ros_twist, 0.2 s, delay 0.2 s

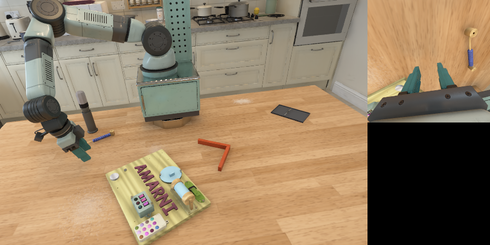R 264 -337 60, -18 25 -95, -98 -16 14, 43. Camera 945 -31 575, -84 8 -54, 13 99 -7

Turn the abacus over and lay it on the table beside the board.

twist: {linear: {x: -0.183, y: -0.105, z: -0.008}, angular: {x: 0.39, y: -0.10, z: 0.43}}
gripper: {position: 0.043}
